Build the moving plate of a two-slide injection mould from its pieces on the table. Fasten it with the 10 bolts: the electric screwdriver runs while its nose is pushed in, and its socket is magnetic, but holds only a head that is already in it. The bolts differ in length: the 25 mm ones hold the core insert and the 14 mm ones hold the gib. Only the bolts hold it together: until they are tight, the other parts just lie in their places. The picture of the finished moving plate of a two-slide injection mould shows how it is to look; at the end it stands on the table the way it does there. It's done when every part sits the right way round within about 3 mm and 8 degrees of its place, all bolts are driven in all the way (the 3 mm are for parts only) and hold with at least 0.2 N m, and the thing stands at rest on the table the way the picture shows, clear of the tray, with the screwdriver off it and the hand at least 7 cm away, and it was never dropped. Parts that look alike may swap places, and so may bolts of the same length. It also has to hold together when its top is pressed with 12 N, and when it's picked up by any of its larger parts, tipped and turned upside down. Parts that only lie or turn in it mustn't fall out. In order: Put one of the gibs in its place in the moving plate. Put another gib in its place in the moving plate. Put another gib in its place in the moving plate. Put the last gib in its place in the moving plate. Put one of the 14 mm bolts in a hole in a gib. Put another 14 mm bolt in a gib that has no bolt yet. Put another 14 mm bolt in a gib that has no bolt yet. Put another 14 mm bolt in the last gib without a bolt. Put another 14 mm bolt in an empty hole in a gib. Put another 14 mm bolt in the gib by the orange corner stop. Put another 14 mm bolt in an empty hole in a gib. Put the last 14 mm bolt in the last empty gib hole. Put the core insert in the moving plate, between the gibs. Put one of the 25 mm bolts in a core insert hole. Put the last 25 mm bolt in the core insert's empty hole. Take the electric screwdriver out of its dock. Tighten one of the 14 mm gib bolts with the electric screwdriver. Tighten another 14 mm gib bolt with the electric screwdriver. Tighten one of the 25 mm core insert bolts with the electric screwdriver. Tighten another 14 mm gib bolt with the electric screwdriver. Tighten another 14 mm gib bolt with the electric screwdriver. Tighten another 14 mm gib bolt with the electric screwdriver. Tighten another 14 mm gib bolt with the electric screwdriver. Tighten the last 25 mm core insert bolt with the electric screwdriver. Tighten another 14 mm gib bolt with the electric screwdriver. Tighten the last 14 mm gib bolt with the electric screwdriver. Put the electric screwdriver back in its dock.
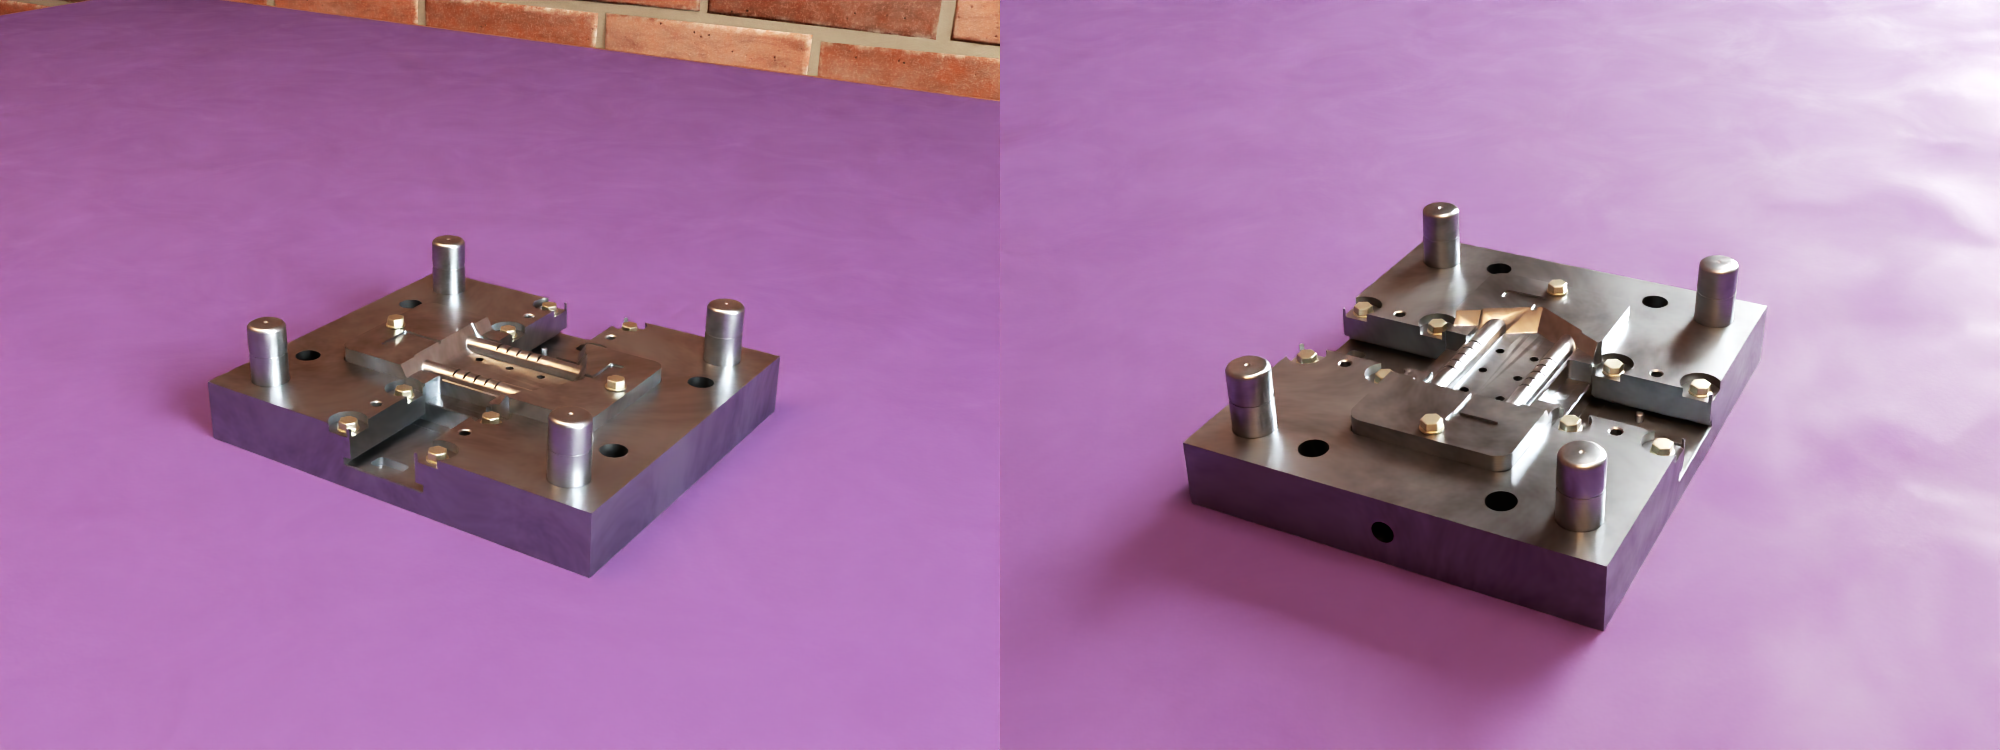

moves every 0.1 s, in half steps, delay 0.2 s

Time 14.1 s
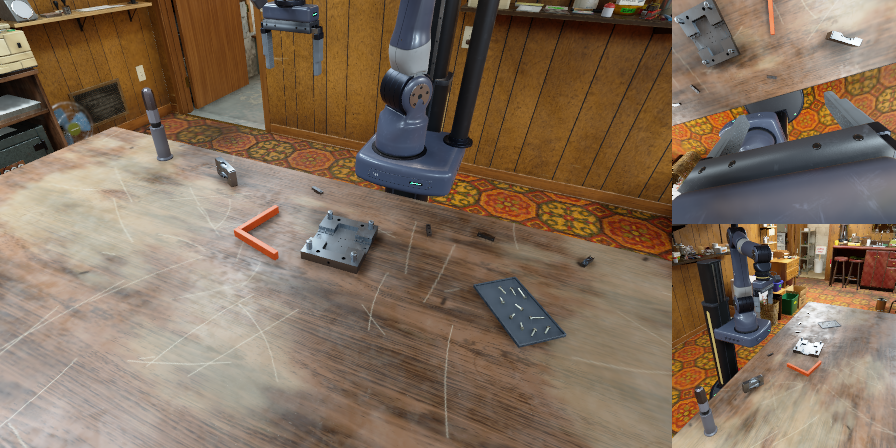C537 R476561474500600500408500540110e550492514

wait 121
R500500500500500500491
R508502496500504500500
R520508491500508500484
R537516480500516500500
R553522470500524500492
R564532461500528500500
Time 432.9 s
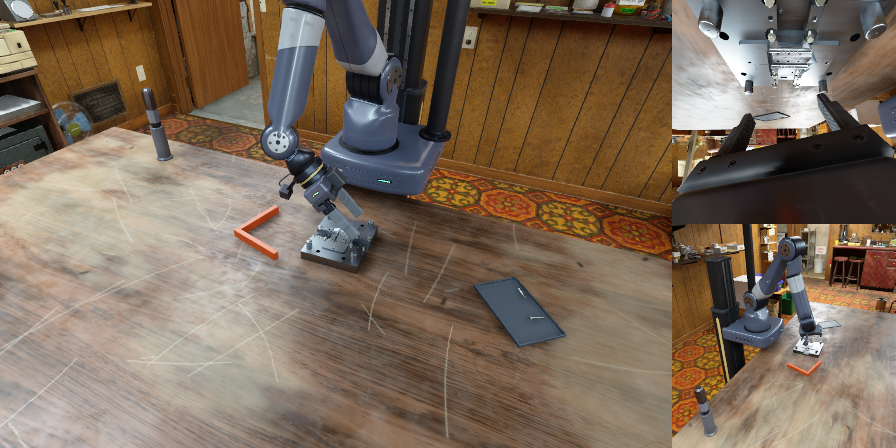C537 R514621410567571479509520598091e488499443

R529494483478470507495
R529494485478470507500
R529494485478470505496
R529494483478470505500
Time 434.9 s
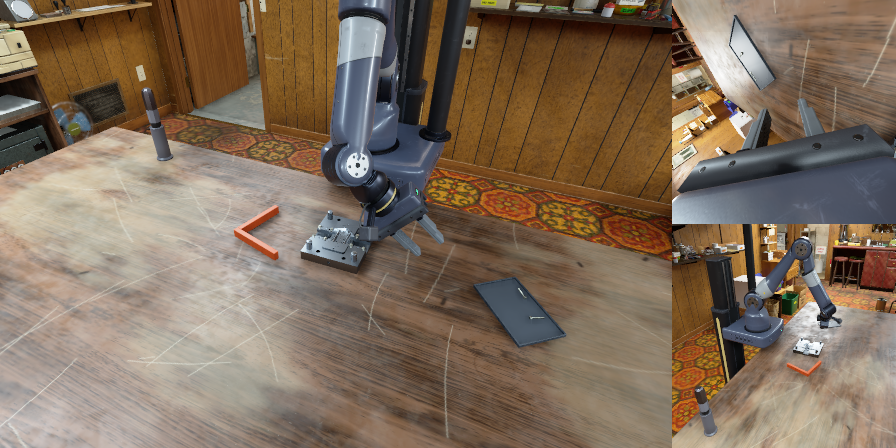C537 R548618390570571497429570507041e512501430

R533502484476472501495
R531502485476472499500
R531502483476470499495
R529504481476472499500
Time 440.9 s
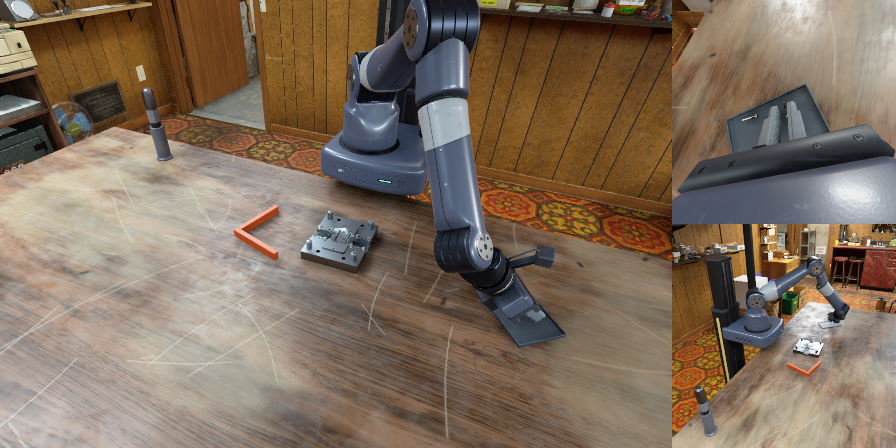C537 R592634364573568507509500400012e539527411

R500506502
hold
hold
R498500502500500500488
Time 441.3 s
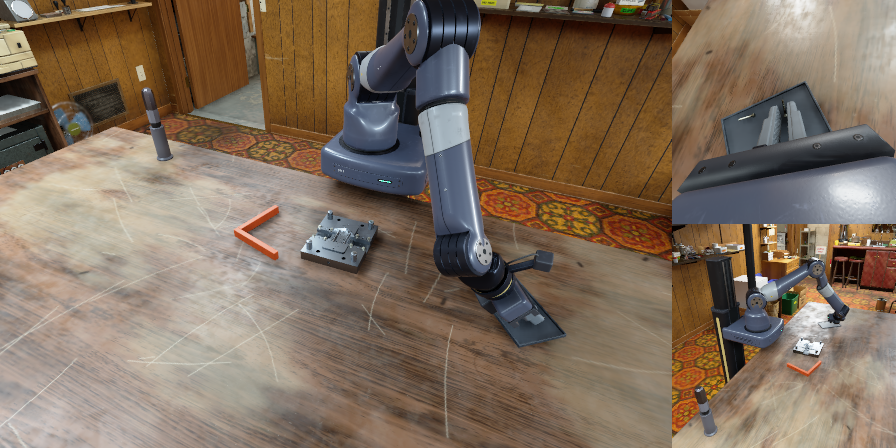C537 R593636364573568507509500400012e540529410

hold
hold
R500498502
hold
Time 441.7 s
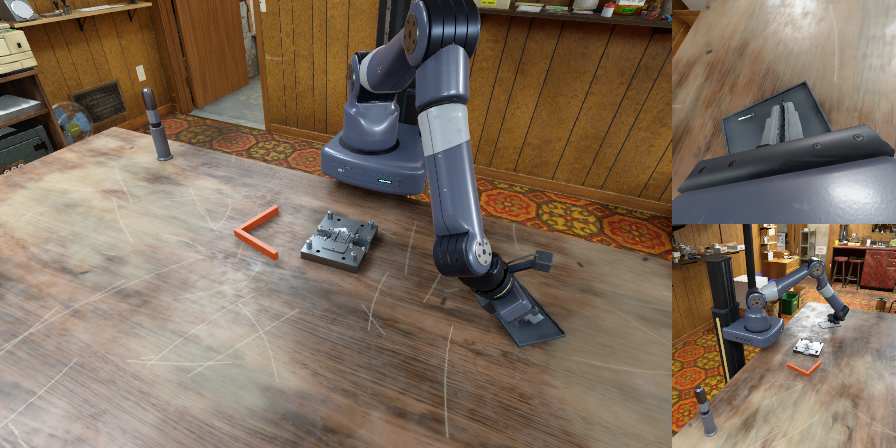C537 R593636364573568507509500400006e540529410

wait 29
R498496502
R498490502
R494482504500500502500
R485472513498500506500
R471462523498502510500
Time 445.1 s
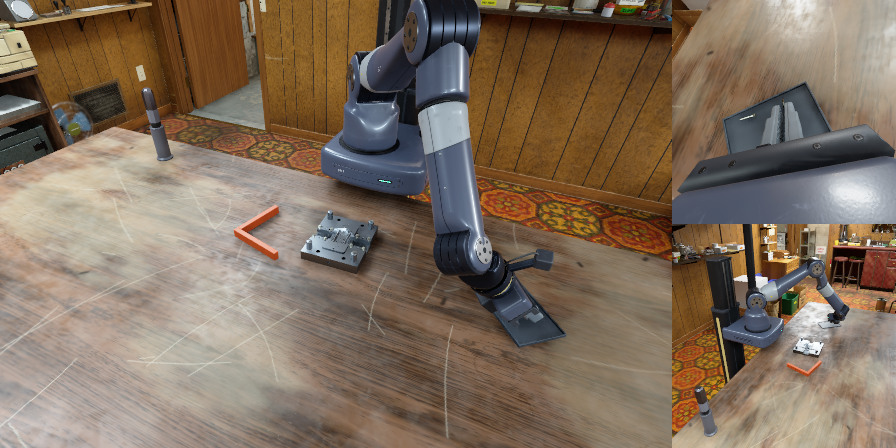C537 R592635364573568507509500400006e540528410

R454458536499502516500
R436458547499502524500
R424464556499502528500
R419470562499502532500
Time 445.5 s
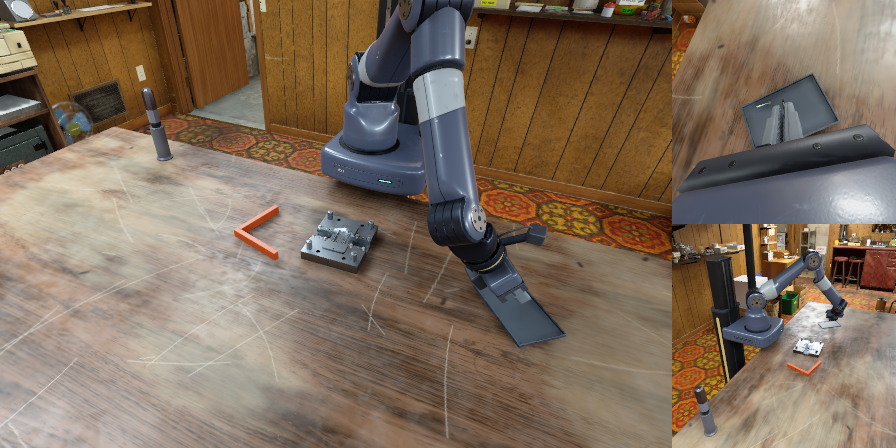C537 R584627370566575505508500400006e537518416

R417474564500502534500
R417476566500502534500
R417480566500504534500
R415484566500504534500
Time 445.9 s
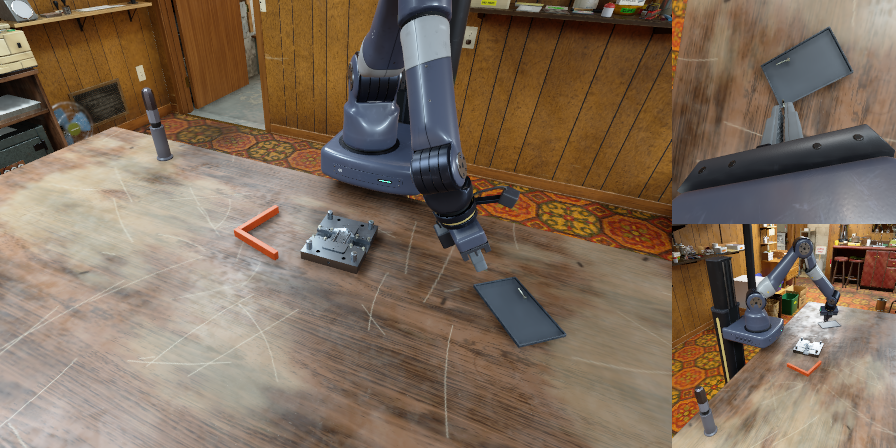C537 R567621382547588503506500400006e533502428

R411490568500502534500
R411494568500502534500
R411496570500504536500
R409500570500504536500
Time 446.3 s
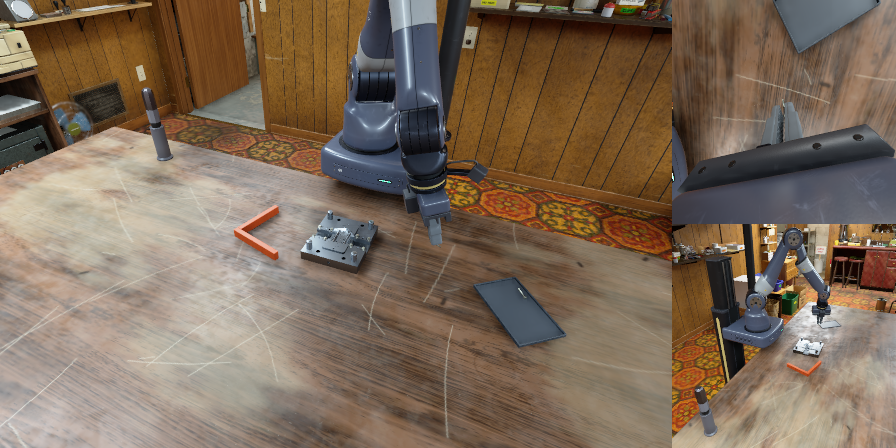C537 R548618396524597501503500400006e529492441

R409502568502504534500
R411506566502504534500
R415510562502502534500
R419514558501502532500
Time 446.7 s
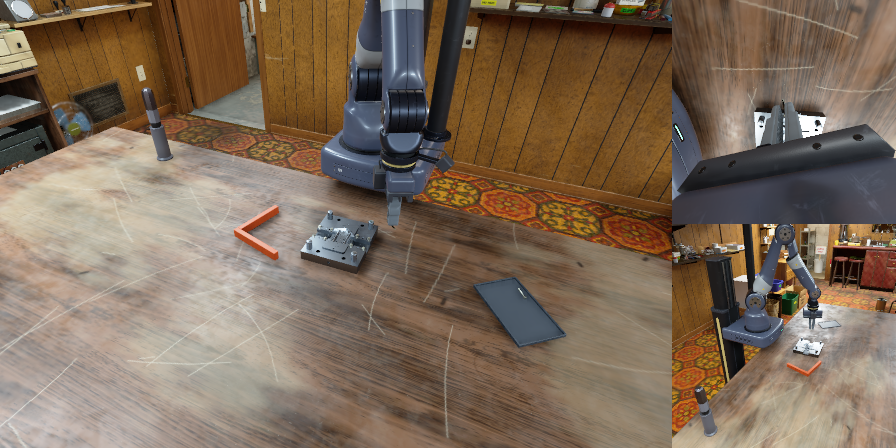C537 R529618411499600500500500400006e527486451

R428520551501504528500
R444524539501502522500
R463524528501502516500
R479520517500502510500
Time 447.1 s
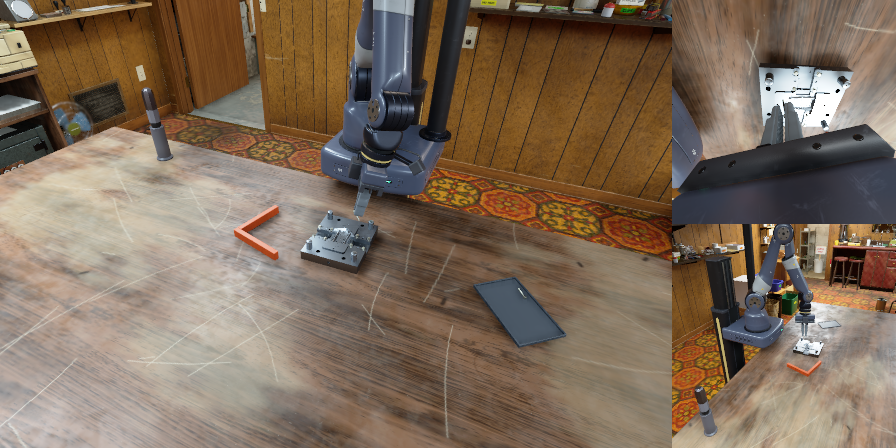C537 R512622423478598501498500400006e525485452

R492514506
R496508502
R498504502
hold
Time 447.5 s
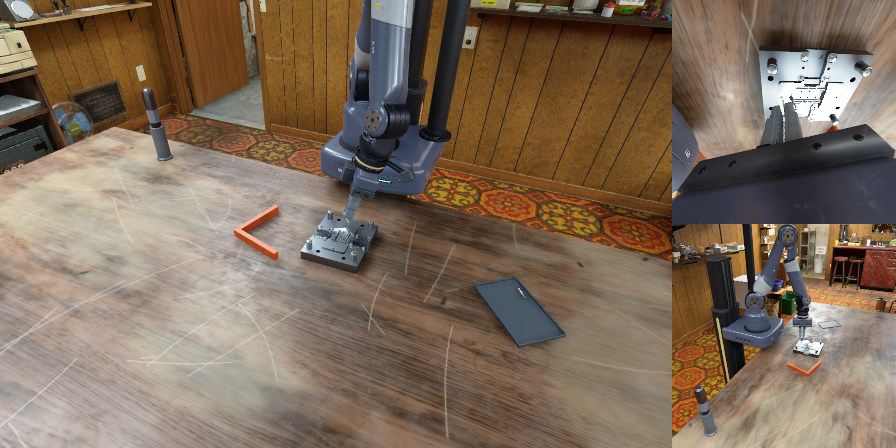C537 R508626425472596501497500400006e524488447

hold
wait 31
R500502502
R502504502
R502504502
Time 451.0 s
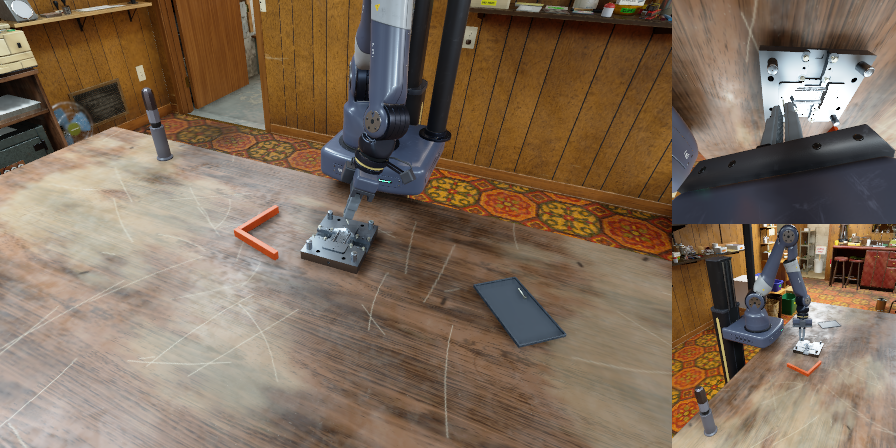C537 R508626425472596501497500400006e524488446

R500504500
R498506500
hold
R498504502
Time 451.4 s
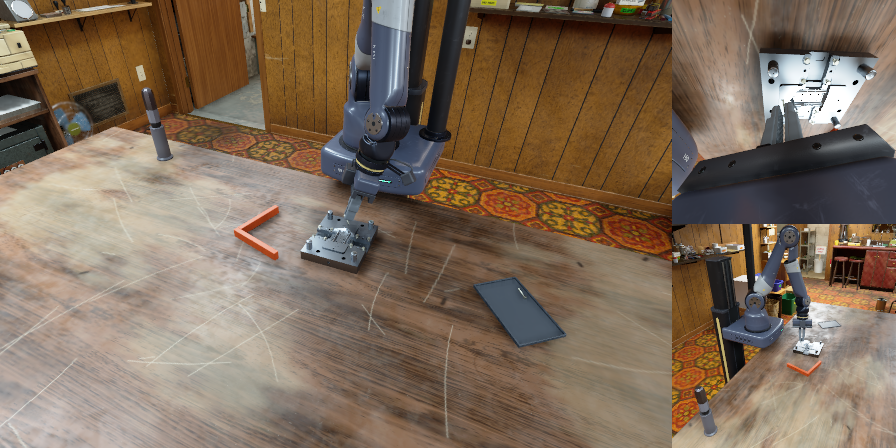C537 R509627425472596501498500400006e525489445

hold
R496504504500500504500
R496506504500500510500
R498506504501500518500
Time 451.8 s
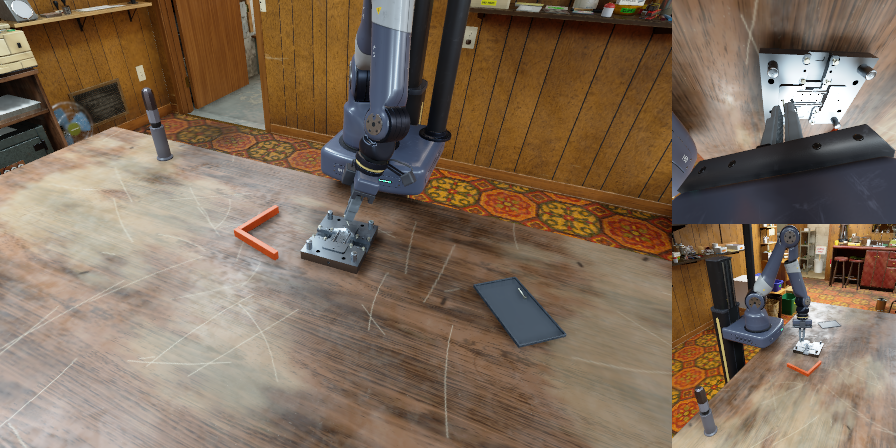C537 R509627425472596501498500400006e525489445

R502504500501500526500
R502502500501500530500
R502502500501500530500
R504502500501500528500
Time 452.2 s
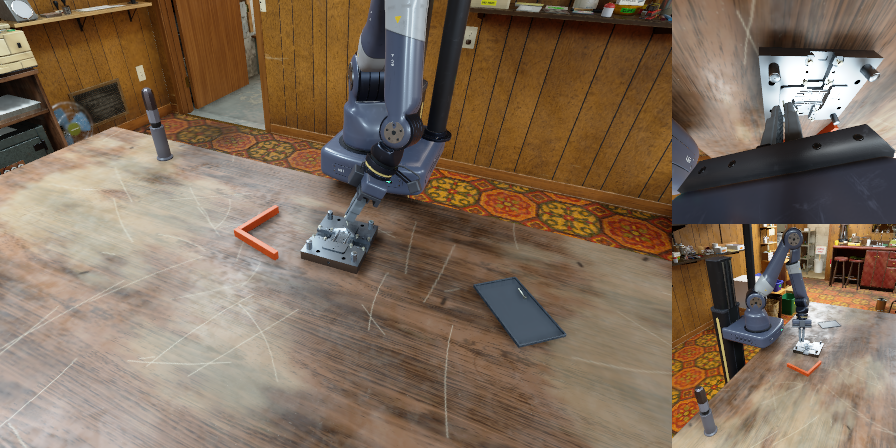C537 R509628426457590501498500400006e530492441

R504502500499500528500
R502502500499500520500
hold
hold
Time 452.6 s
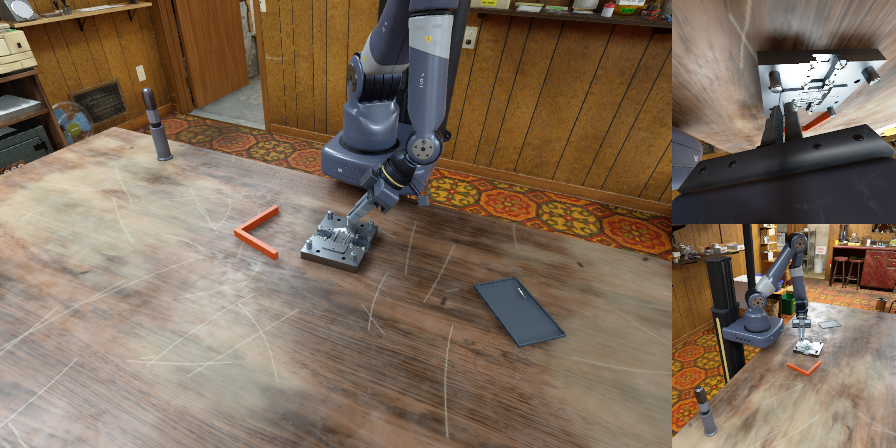C537 R510629426439579501498500400006e541498435

hold
hold
hold
hold
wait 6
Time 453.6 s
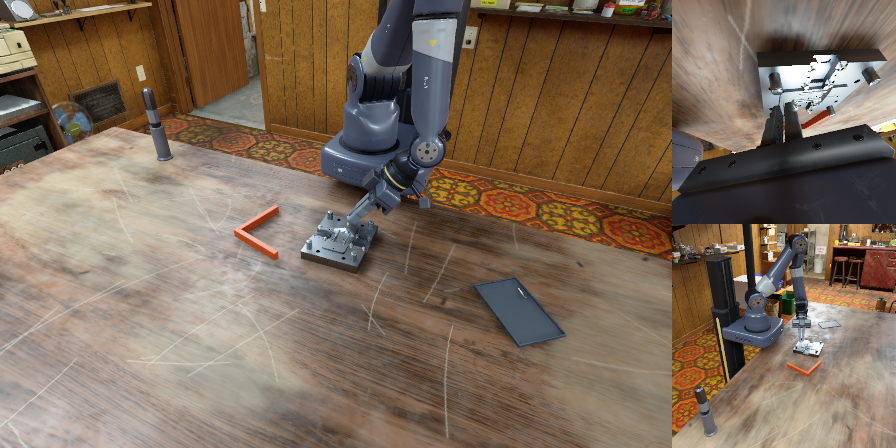C537 R510629426438578502497500400006e543499434

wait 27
R498502500
R498506500
R500508500500500500500
R500506500
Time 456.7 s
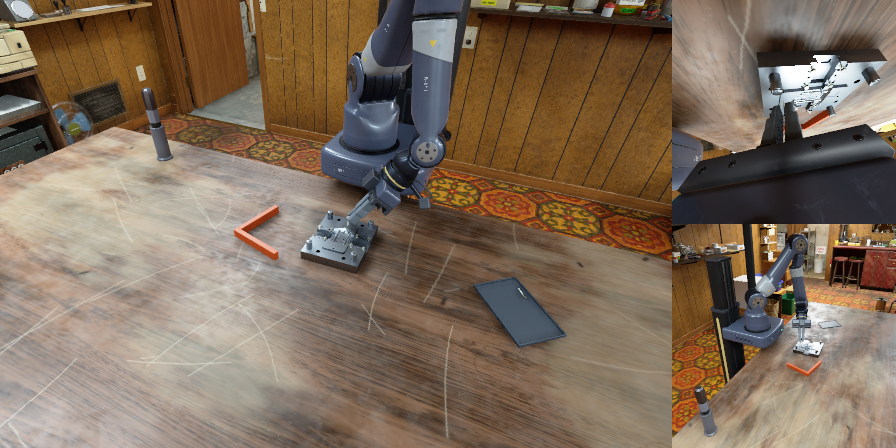C537 R510629426438578501497500400006e543499434

R500506500500500500514
R498504500500500500507
hold
R498500502
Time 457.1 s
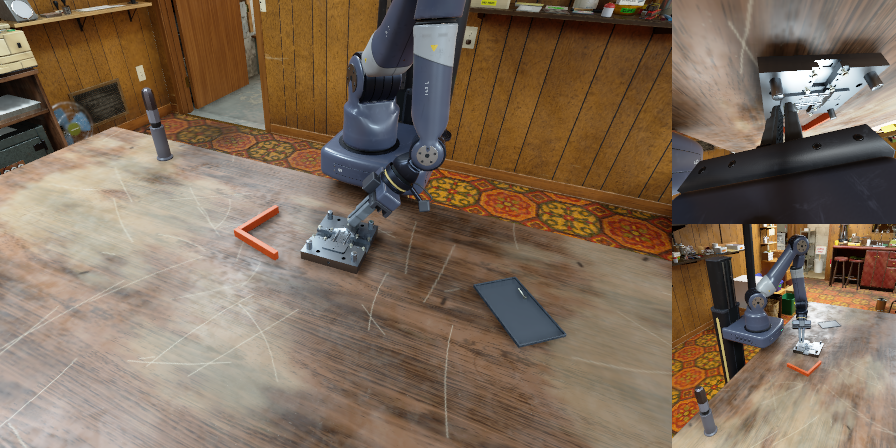C537 R510631425438578502497500400009e544501432

hold
R498498502
R498494502
R500486500500498498500
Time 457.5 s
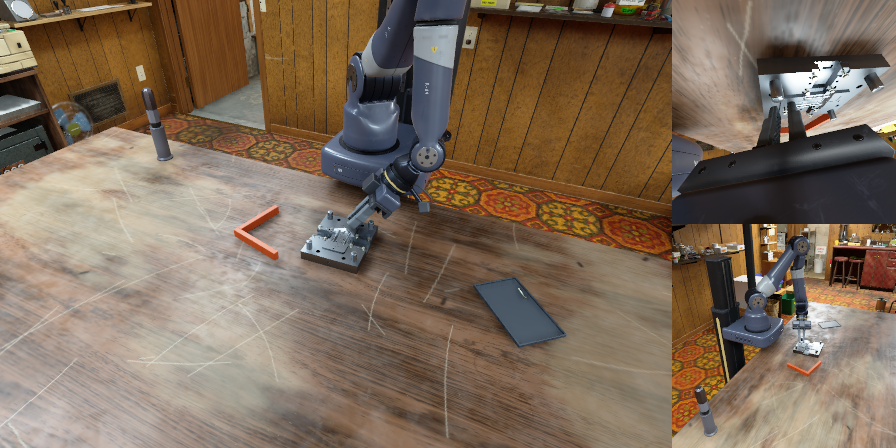C537 R510631425438578502497500400013e544501432

R504478500
R512472495504496494500
R522470489508492490500
R533472482511486483500
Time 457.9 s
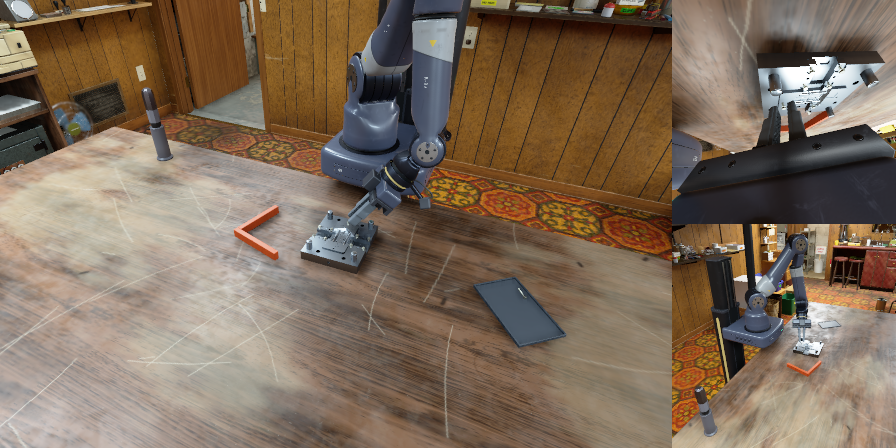C537 R511628425438579501498500400013e543498435

R543480476515482479500
R549484472517482477500
R553486470517480475500
R553488468517480475500
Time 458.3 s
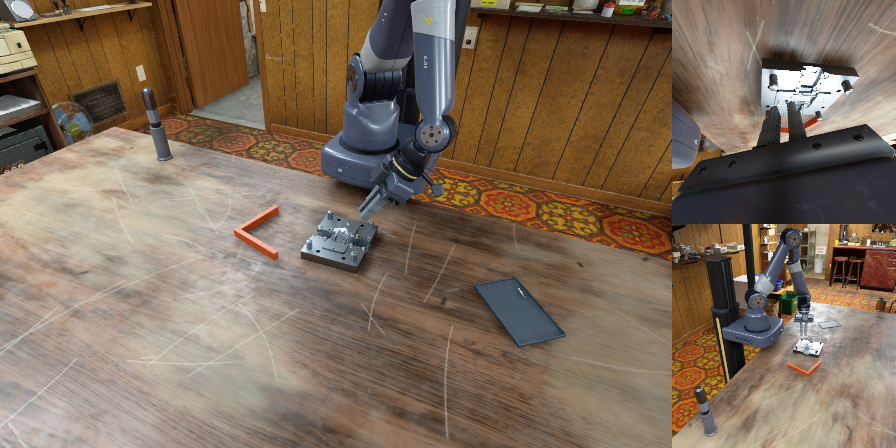C537 R518623421448585503508508401013e540492443

R552490466519480475503
R555492467519480475500
R557494469519478475496
R555496469517478475500
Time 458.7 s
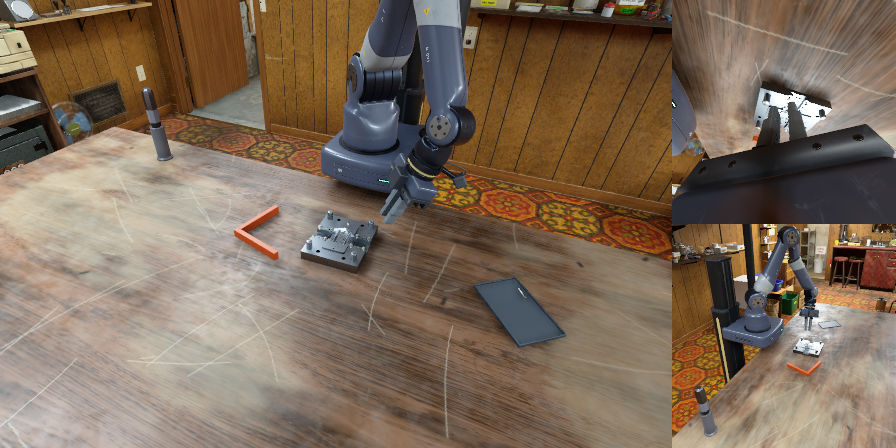C537 R530620414463592509525519405016e539490445

R553496468517480473500
R553498468519480473500
R553500470519480475500
R553500470517480475500
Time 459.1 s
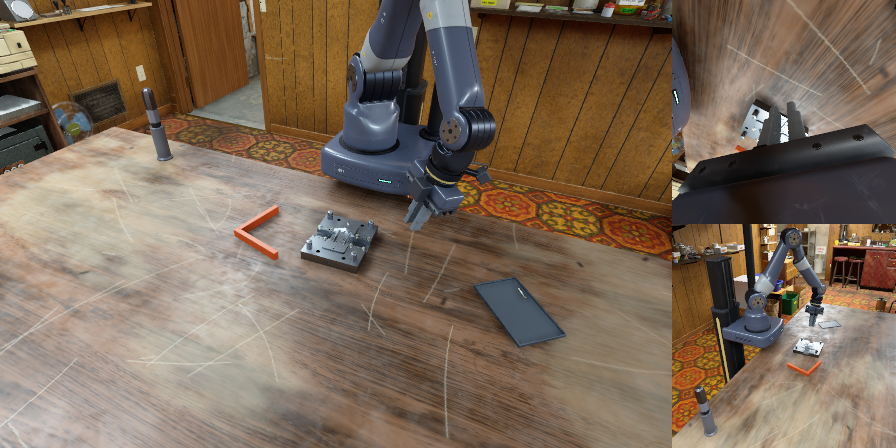C537 R542619407479596517544525414012e540492442

R555502467517480475500
R555504467517480475500
R555506469517480473500
R555506471517480473500
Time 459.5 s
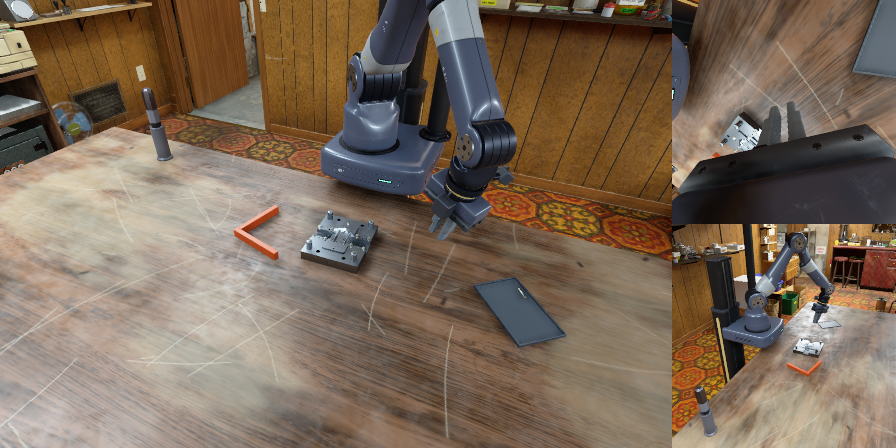C537 R554619400493595529561527426012e542498435

R553506470519480475500
R555508467519480475500
R555510467517480475500
R553512470517480475500
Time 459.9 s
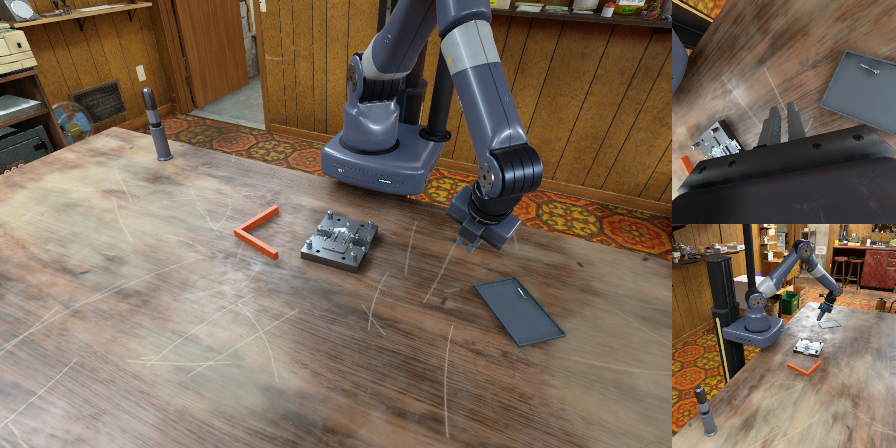C537 R567621393505591542577524440012e545508426

R555514469517480475500
R555516471517480475500
R555520471517480475500
R549524474517482475500
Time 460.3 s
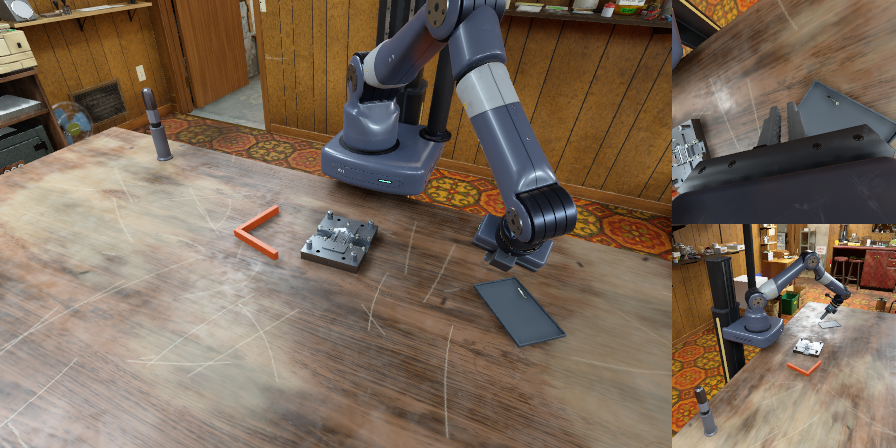C537 R579623386513582555588516456012e550522416

R543526476515484479500
R533524482511488483500
R522524489507492488500
R510520494504496494500
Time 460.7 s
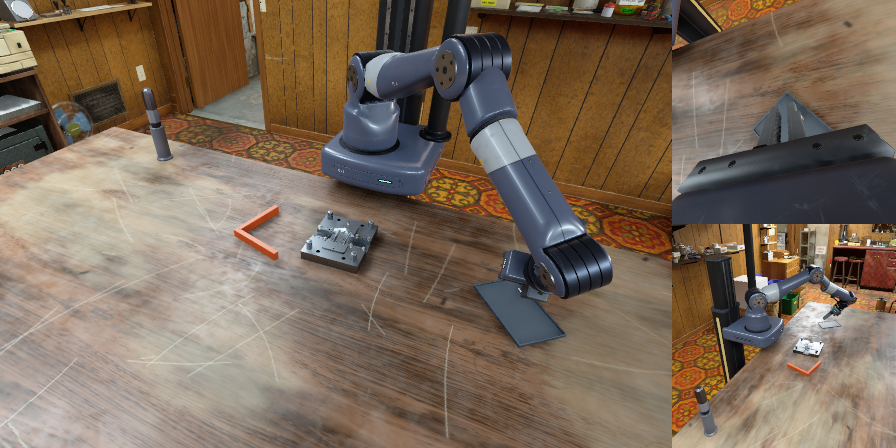C537 R590629380517572568595505471012e554543409

R502514500
R500506502
hold
hold
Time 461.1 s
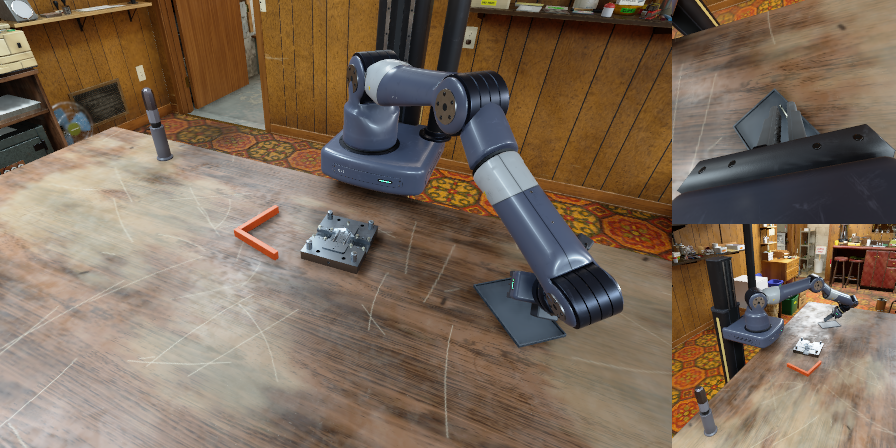C537 R593633378518568571597501475012e556554407

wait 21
R500500502
R498504502
R498508502
R498510502500500498500
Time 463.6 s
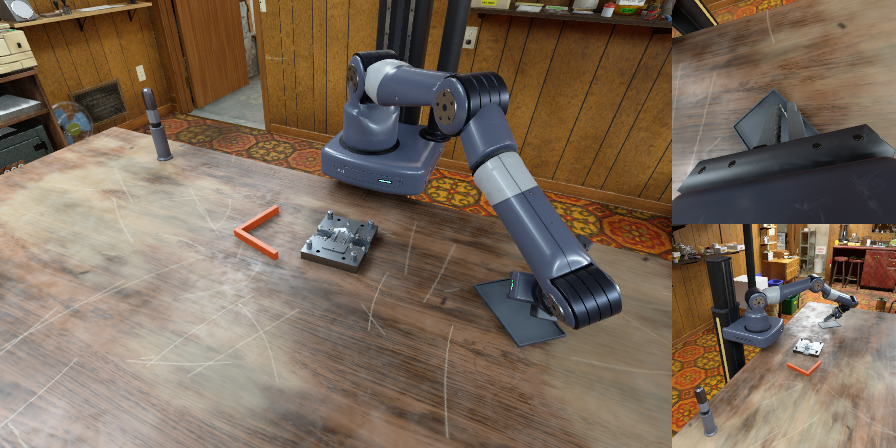C537 R593634378518568571597500474012e556554407

R498510502
R498506502
R498502502
hold
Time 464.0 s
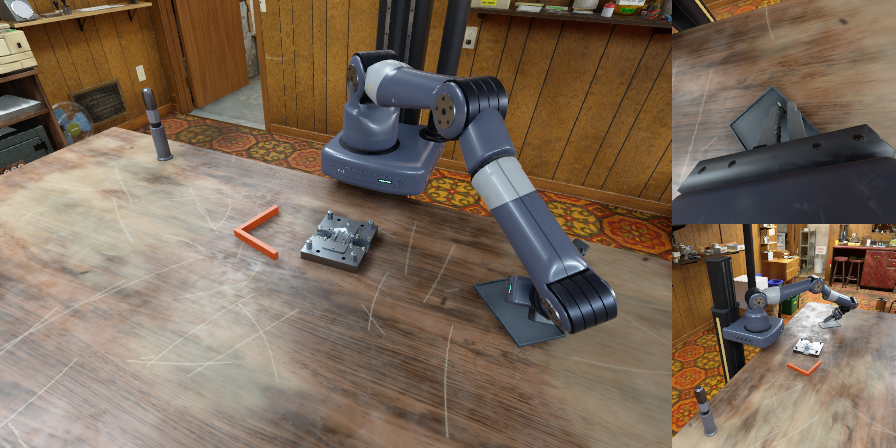C537 R593636378519568571597500475012e556556406

R498498502500500500488
hold
R500498502
hold
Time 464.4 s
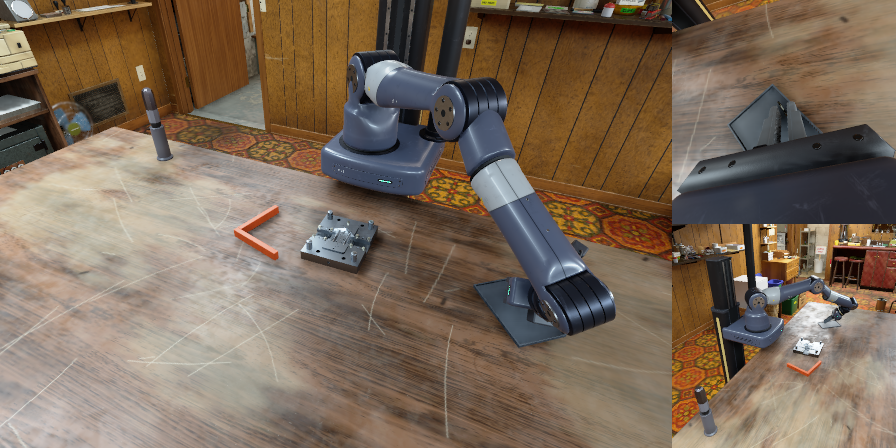C537 R593636378519568571597500475008e555557406

hold
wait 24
R498494502
R498488502
R494480502500504504500
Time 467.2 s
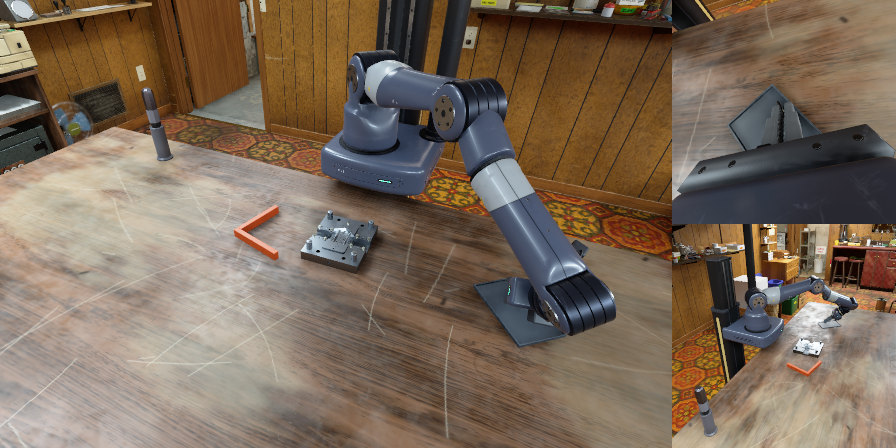C537 R593636378519568571597500474006e556557406

R490474504500506508500
R484470507503512512500
R476472509505518518500
R472476509505522522500
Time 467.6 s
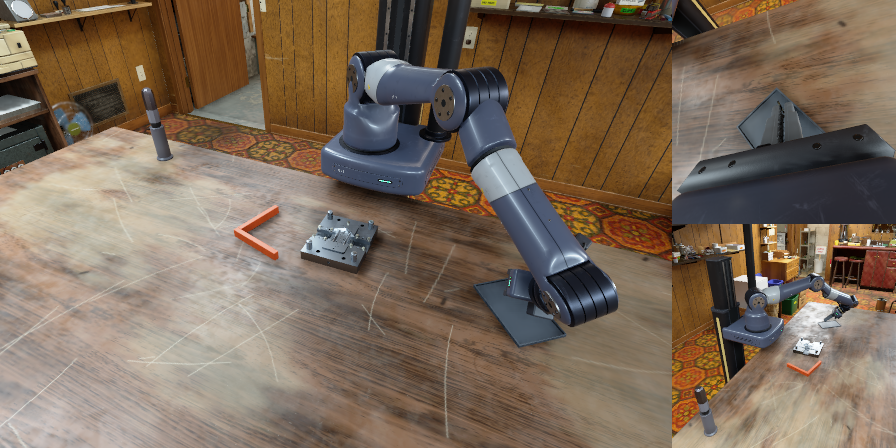C537 R592632378519568571596504471006e555553407

R470482511505524526500
R468484511505526526500
R466484512503526526500
R466486512503526526500
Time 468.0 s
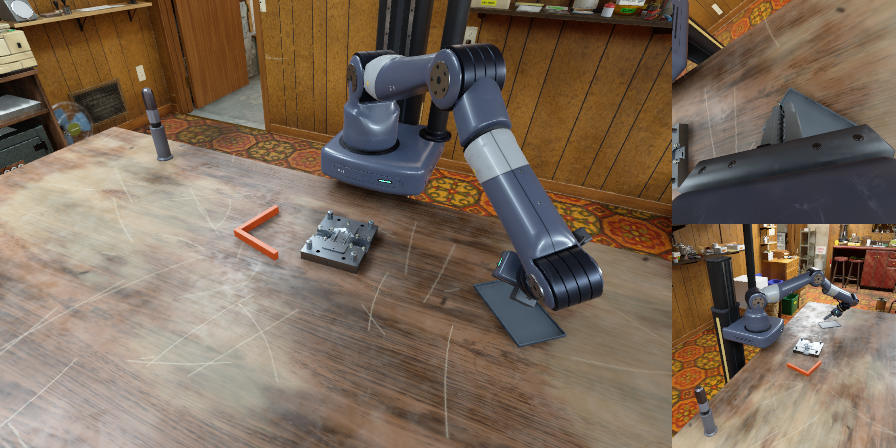C537 R586628380519569570587521455006e552544407

R467486514505526526500
R467488514505526526500
R466488512503526526500
R464486512503528526500
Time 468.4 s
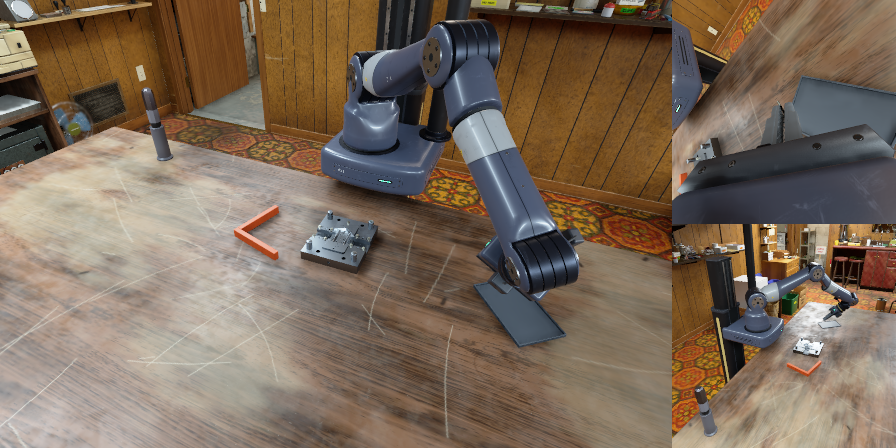C537 R579625382519571568570538440006e548536409

R465486514503528526500
R467488514501526526500
R466488512501526526500
R466490512503528524500
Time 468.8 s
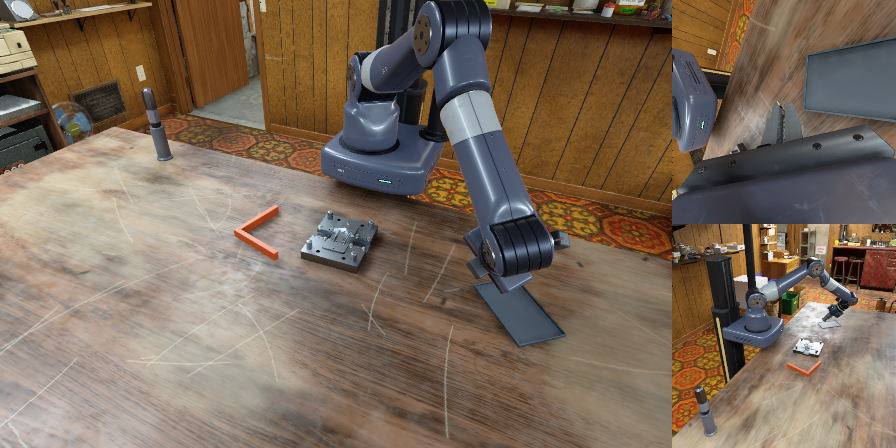C537 R571622384519573566547552429006e544529411

R464492512503528524500
R464490512503528524500
R466490512501528524500
R466492512501528524500
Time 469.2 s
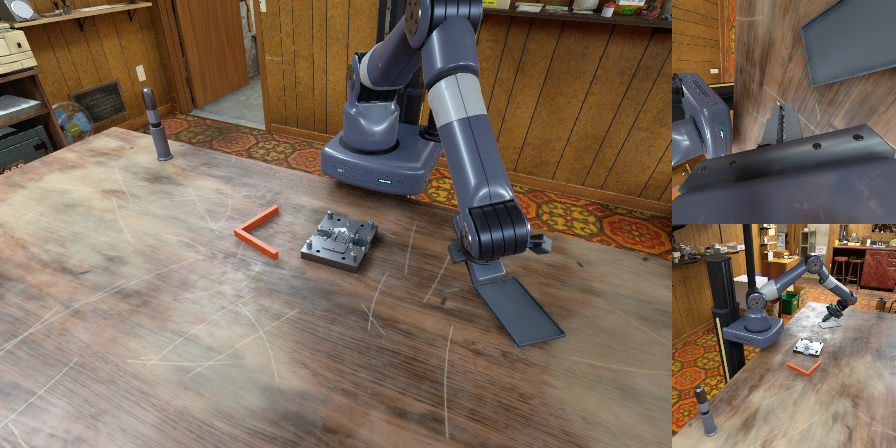C537 R564621386519576563521559422006e540523413

R464494512501528524500
R464494512501528524500
R465494514501530524500
R467494514501530522500
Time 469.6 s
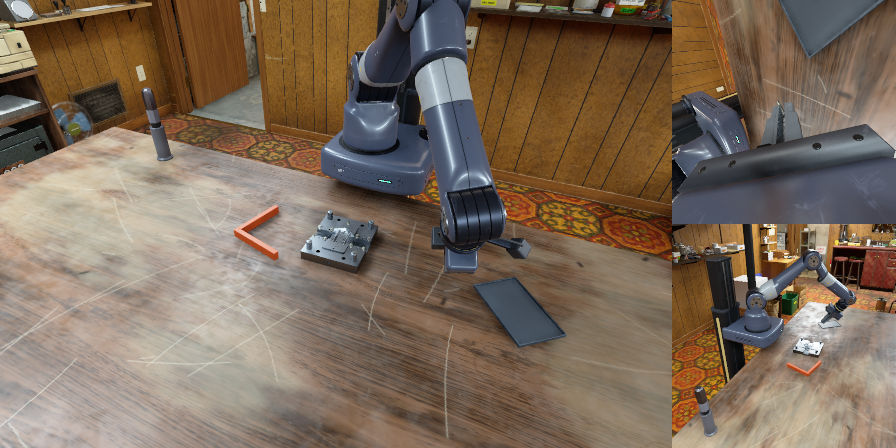C537 R556619388518578559492561421006e536518416

R467494514501528522500
R467494514501530522500
R466494512501530522500
R464494512501530522500
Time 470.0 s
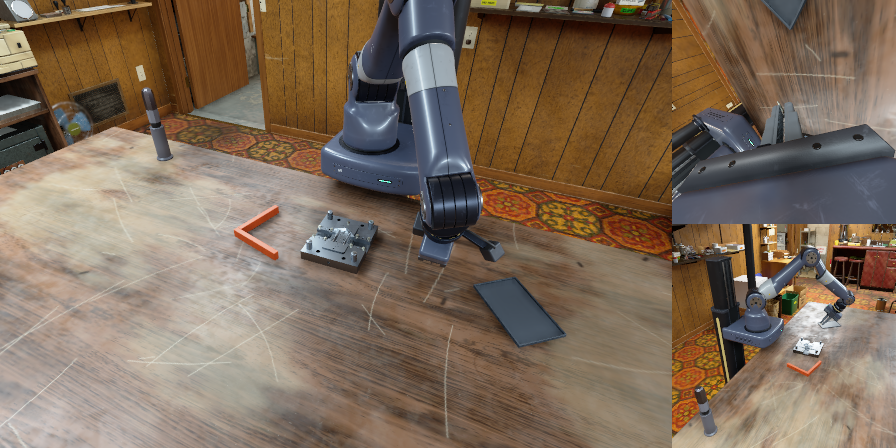C537 R549618391517581556464558427006e532513419

R464496512501530522500
R464496512501530520500
R464496512499530520500
R465496514499532520500
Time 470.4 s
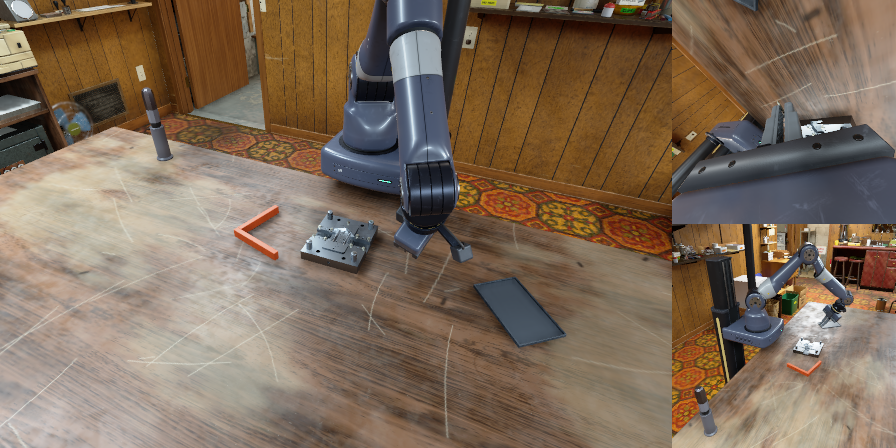C537 R542618393516584552439550438006e528509421

R467500514501532520500
R466500512501530520500
R464500512499532520500
R465498514499532520500
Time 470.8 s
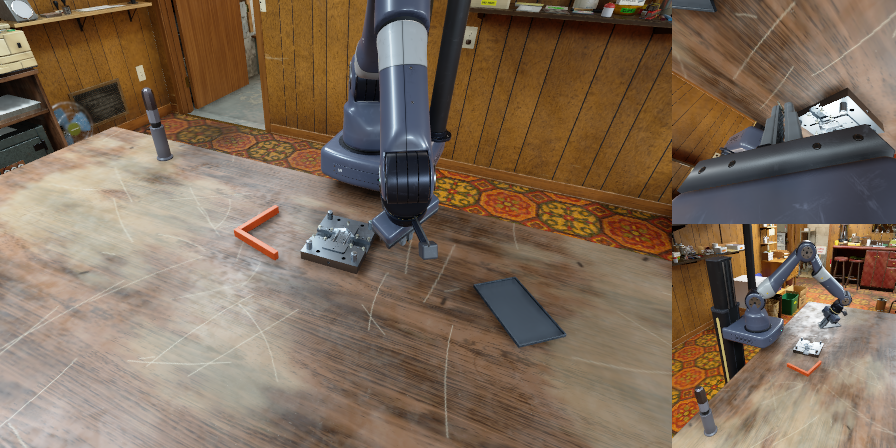C537 R534618395515586548420539456006e525505424

R463498514499532520500
R465498514501532518500
R465500514501532518500
R465500514499532518500
